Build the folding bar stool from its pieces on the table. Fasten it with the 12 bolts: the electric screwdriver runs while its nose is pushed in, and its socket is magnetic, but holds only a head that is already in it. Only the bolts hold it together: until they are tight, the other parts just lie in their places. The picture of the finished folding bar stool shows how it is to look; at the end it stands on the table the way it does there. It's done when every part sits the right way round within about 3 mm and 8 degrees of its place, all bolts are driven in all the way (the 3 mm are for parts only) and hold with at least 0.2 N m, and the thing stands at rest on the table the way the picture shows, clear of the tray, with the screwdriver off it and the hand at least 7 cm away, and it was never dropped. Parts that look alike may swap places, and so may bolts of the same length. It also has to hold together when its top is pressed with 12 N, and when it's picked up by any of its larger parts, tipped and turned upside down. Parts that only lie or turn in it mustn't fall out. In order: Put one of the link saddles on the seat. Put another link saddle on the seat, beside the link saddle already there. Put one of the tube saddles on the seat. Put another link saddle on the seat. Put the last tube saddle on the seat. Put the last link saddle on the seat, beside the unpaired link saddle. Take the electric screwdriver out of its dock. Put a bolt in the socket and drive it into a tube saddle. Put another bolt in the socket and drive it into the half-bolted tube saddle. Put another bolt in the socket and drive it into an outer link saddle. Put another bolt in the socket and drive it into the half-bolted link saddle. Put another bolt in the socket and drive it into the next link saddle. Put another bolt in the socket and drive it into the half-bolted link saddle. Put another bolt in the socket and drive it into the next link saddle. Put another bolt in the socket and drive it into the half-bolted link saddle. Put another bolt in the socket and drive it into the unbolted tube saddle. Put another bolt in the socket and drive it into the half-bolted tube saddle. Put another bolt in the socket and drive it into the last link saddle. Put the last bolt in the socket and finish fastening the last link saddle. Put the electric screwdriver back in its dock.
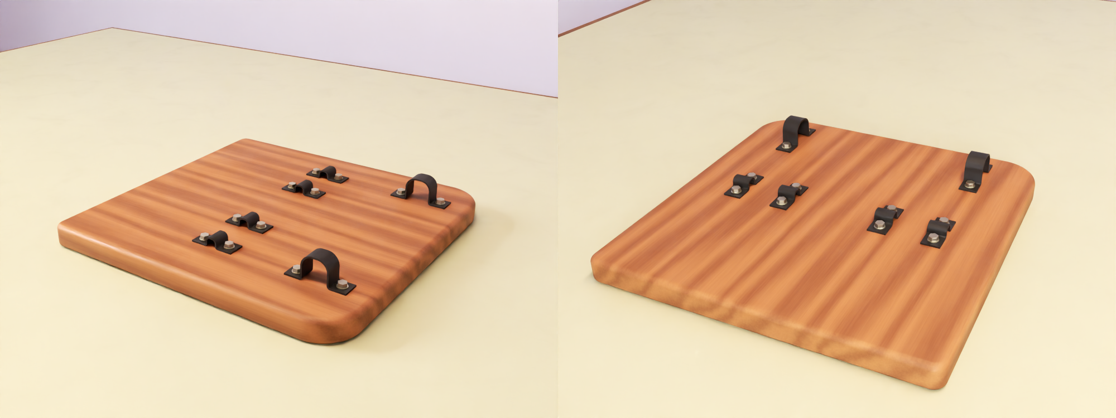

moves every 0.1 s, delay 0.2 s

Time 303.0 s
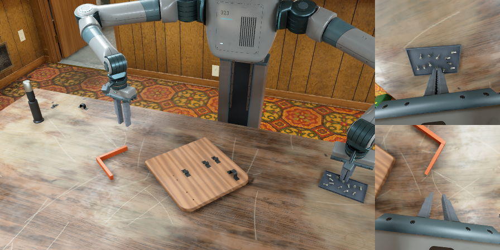C535 R426700542500600500417500556029e390612614 L634716472514595528411500545003e681629513

R447498555500535500500
R446498555501535500500
R446499555501535500504
R446499555501535500500
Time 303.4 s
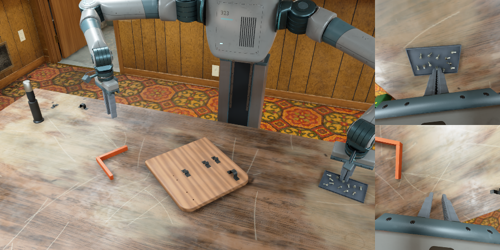C535 R410700559501600499443501582029e389610637 L634716472514595528411500545003e681630513

R446499554501536501497
R446499555500536501500
R446500555500536501500
R446500555500535500500e514496542
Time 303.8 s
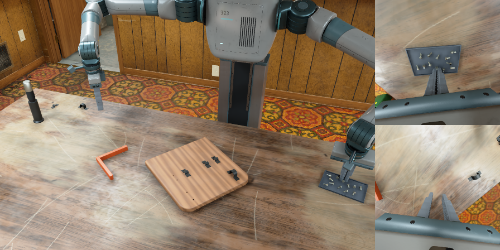C535 R394700575501600500477500597030e392608655 L634716473514595528411500545003e681630513

R447502551500535500500
R451507545501535500500
R459512538501534501500
R469517529501531501500
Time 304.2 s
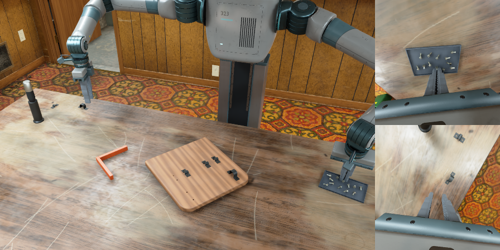C535 R380700590501600500509500600030e396606669 L634716473514595528411500545003e681630513

R479518521500525501500
R487515514500517501500
R493510509
R497505504
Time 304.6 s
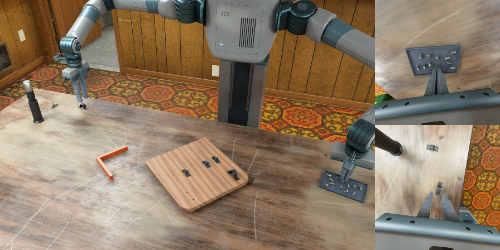C535 R368705600501600500544500590030e398606673 L634716473514595528411500545003e681630513

hold
hold
hold
hold
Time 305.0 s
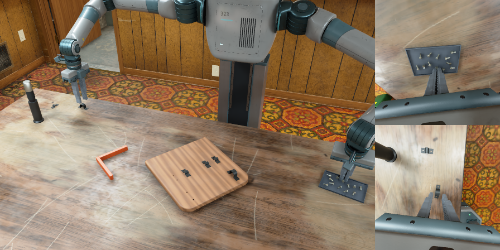C535 R367708602500600500549500587030e398606673 L634716473514595528411500545003e681630513

hold
hold
R501499501500501500500
hold
hold
R500499501500500500500
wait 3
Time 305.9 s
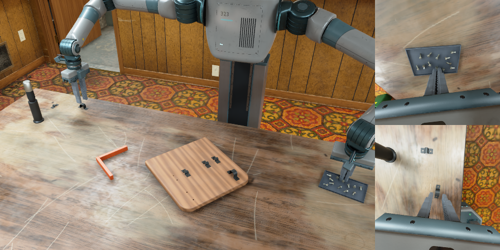C535 R367708602500600500549500587030e398606673 L634716473514595528411500545003e681630513

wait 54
R501504500
R499512500
R498519501
R497522501
R498521501
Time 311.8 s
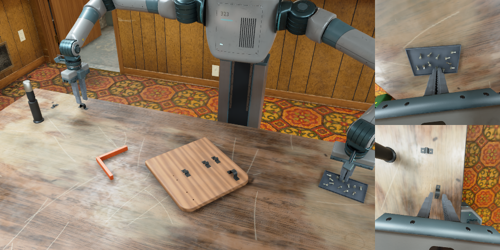C535 R367708602500600500549500587030e398606672 L634716473514595528411500545003e681630513

R499517501
R500511501
R500506501
hold
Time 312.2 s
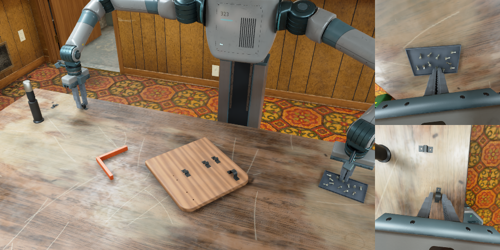C535 R366715602501600500549499587030e397607669 L634716473514595528411500545003e681630513

hold
hold
R501499501500500500470
hold
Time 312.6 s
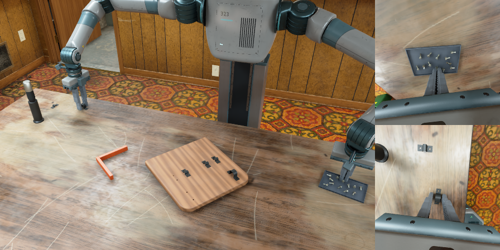C535 R366717602500600500549499587030e396607669 L634716473514595528411500545003e681630513

hold
hold
R501499500
hold
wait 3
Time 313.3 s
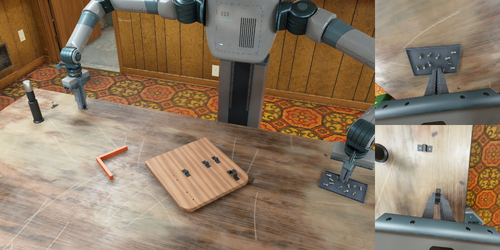C535 R366717602501600500549499587015e396607669 L634716473514595528411500545003e681630513

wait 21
R502490499
R503477497
R509462490
R517453482500499500500
R527456471500496500500
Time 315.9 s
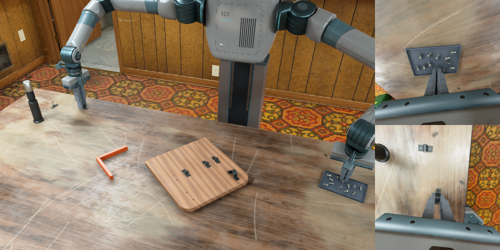C535 R366715601500600500549499587016e397607669 L634716473514595528411500545003e681630513

R536466460500491500500
R543479452500484500500
R547489447500478500500
R549495445500474500500
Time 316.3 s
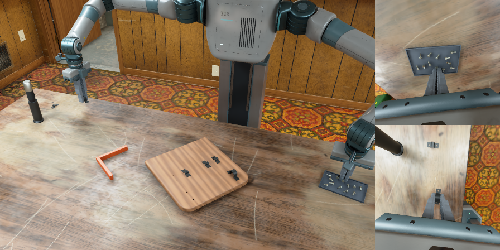C535 R372703594500600500546500589016e397606670 L634716473514595528411500545003e681630513

R551498445500472500500
R552499444500471499500
R552499442500471499500
R551499441500471499500e490510438
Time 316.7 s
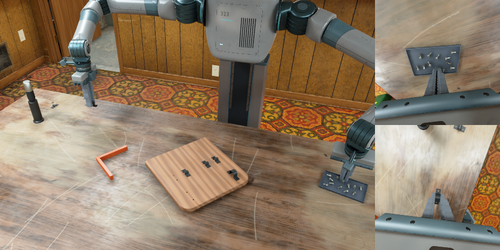C535 R386700578500600501523500597016e393608659 L634716473514595528411500545003e681630513

R550498442499471500500 Le499500499
R550499443499471500500e495507433
R551500444499471500500
R550499444499471500500
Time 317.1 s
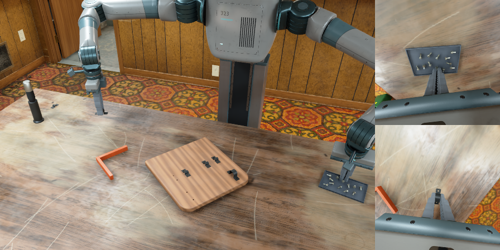C535 R401700560500600501493499600016e389612641 L634716472514595528411500545003e681630513

R550499445500471500500
R549499446500471500500
R550499446500471500500
R550499446499471500500
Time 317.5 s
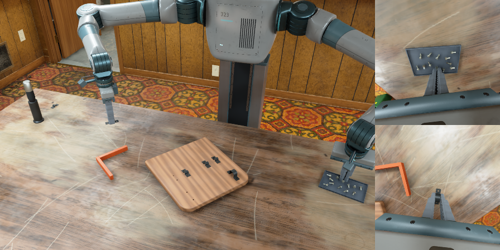C535 R416700543500600500463500593016e389614621 L634716472514595528411500545003e682630513

R549499445499471500500
R549499445499471500500e523504430
R550499444499471500500
R550499444499471500500
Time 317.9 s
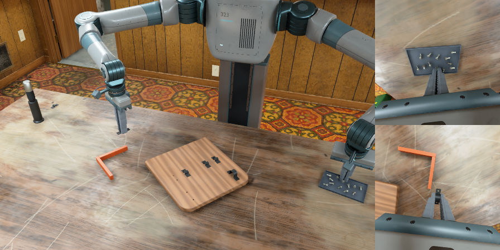C535 R430700526500600501437499578016e393617600 L634716472514595528411500546003e682630513

R550498444499471500500
R550499445499471500500
R551499445499470500500
R551500445499471500500
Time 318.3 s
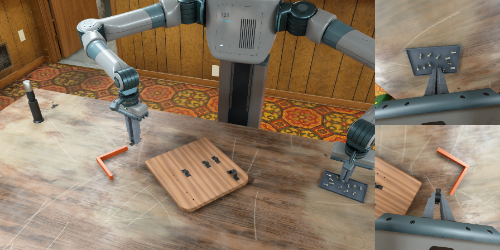C535 R445700508500600501417500555016e401618580 L634716472514595528411499546003e682631513

R550500444499471500500
R550500444499471500500
R549499445499471500500e555500446
R550499445499471500500 Le498500499
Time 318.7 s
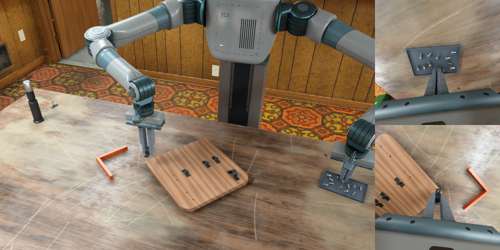C535 R460701491500600501404500527016e413619561 L634716472514595528411499546003e682631513

R549500445499471500500
R550500446499471500500
R549499447499471500500
R546499450499471500500
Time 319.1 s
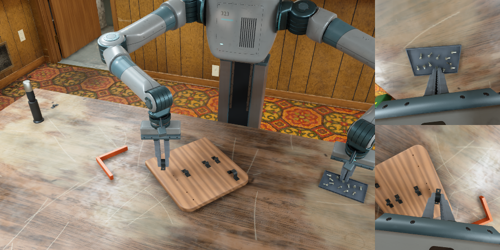C535 R474701474500600501400500497016e429620545 L634716472514595528411499545003e682630513

R541502456498471500500
R532506464498474500500
R524508473498477500500
R515508482499484500500
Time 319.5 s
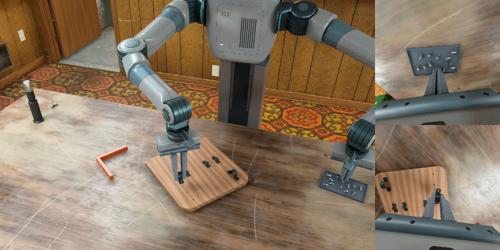C535 R489701458500600501406500467016e449621532 L634716472514595528411499546003e682630513

R509505489499490500500
R505503495
R502501498
hold
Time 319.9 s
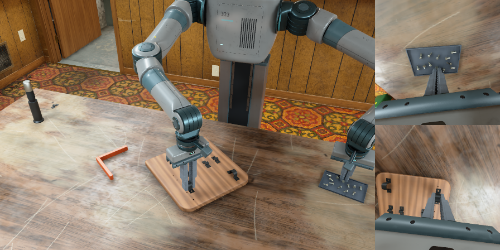C535 R495704451500600500414500449016e460622528 L634716472514595528411499545003e682630513

hold
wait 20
R500502502
R500507502
R500512502
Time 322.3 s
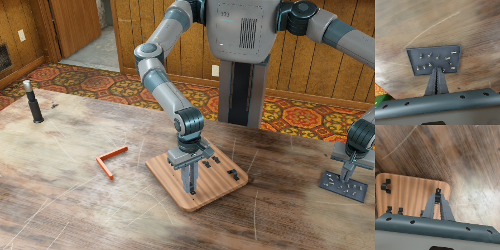C535 R496704450500600500415500447016e462623528 L634716472514595528411499545003e682630513

R500515501
R500515501
R501513501
R500510501
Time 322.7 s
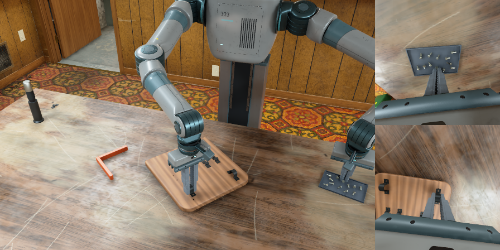C535 R496707450500600500415500447016e462624528 L634716472514595528411499545003e682630513

R500507501
R499505501
hold
hold
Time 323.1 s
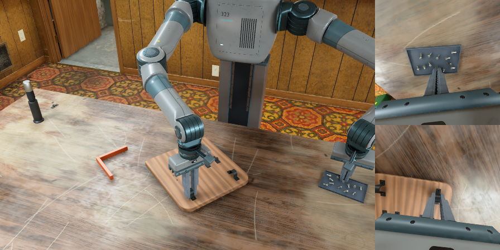C535 R496711450500600500415500447016e464626528 L634716472514595528411499545003e682630513

hold
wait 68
R500499502500500500515
R500499502500500500512
hold
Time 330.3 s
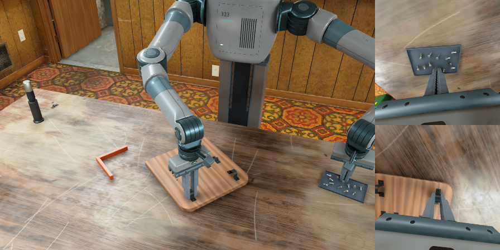C535 R496712450500600500415500447016e464627528 L634716472514595528411499545003e682630513

hold
R499498501
R499495501
R499491501
R499484501
R498478502
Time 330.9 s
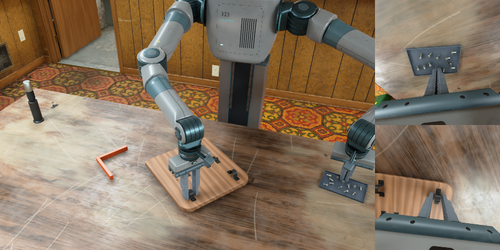C535 R496712450500600500415500447028e464627528 L634716472514595528411499545003e682630513

R492474507
R485473516
R473478531
R463483544
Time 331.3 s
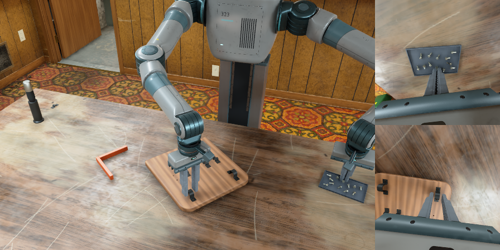C535 R495706450500600500415500447028e462624528 L634716472514595528411499545003e682630513

R456489553501501500500
R453493558501504499500
R453497559501511499500
R453499558501520499500e440496543
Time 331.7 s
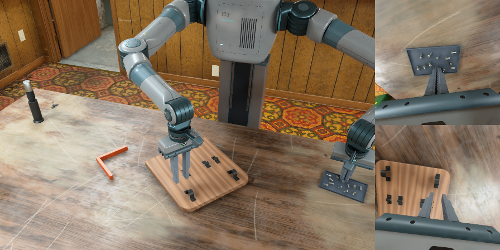C535 R486701460500600499415499447028e445620535 L634716472514595528411499545003e682630513

R453500558501529500500
R452501559501535500500
R451500560501539500500
R450500560501540499500
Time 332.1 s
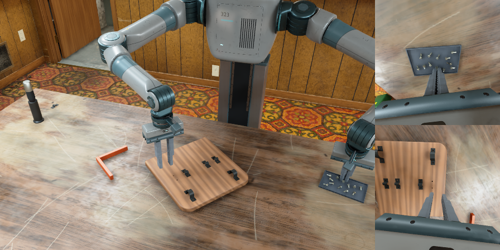C535 R472700477500600499408500462028e425619548 L634716472514595528411500545003e682630513

R451499560501541499500
R451499559501541499500
R452499560501541500500
R451499561501541500500
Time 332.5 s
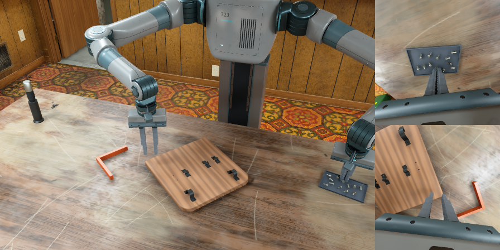C535 R458700495500600499400500501028e410618565 L634716472514595528411500545003e682630513

R451498561501541500500e467495565
R450497561501541500504
R450498560501541500500
R451499560501541500500
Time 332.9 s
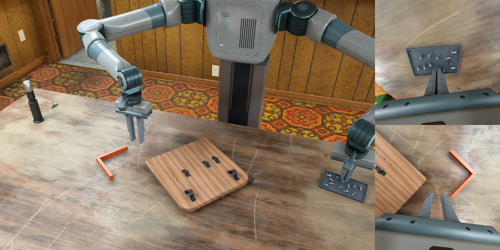C535 R443700513500600500410500543028e398618584 L634716472514595528411500545003e682630513

R452500560501541500497
R453499560500540500500e486493570
R453499560500540500500 Le497498499
R454500559500540500500e494490569
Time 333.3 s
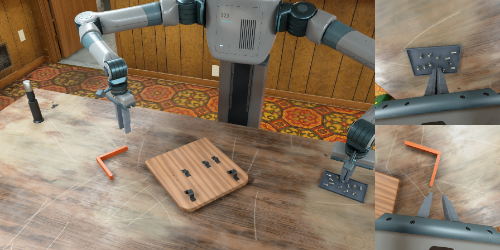C535 R429700531500600500436500577032e391616606 L634716472514595528411500545003e682631513

R454501559501541500500
R453502558501541500500
R452501559501541500500
R452499559500541500504
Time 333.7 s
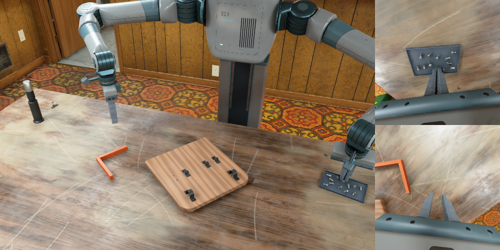C535 R415700549500600500473500596029e389613628 L634716473514595528411499545003e682630513

R453499560500541500500
R453498559500540500500
R452499559501540500497
R452499558501540500500
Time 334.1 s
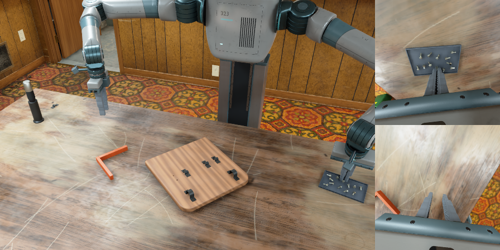C535 R400700566501600500516500599033e390610648 L634716473514595528411500545003e681630513

R452500558501541500500e515492547
R451499558500541501500
R451499559500541501500
R451499559500541501500
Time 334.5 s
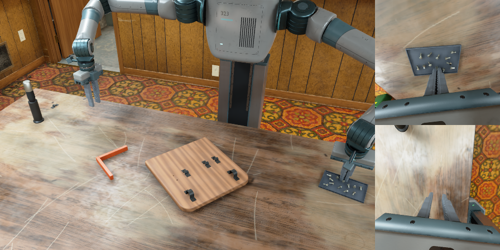C535 R388700582501600500551499586030e395607664 L634716473514595528411500545003e681630513

R447499554500541500500e512495526
R441499546500540500500 Le499497499
R435498528500540500500e498504496
R431498512501540501500
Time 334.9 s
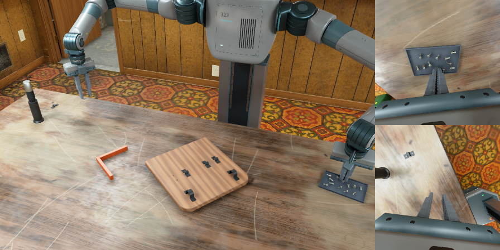C535 R371700601501600500585499553030e400604676 L634716473514595528411500546003e682631513

R430501496501541501500
R432503486501541501500
R441509486501541501500
R451514492501539501500
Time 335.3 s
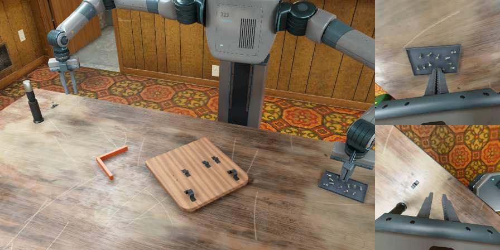C535 R351700608501600500599499513030e398605673 L634716473514595528411500545003e682631513

R465517499500534501500
R477516504500528501500
R486513505500519502500
R493509504
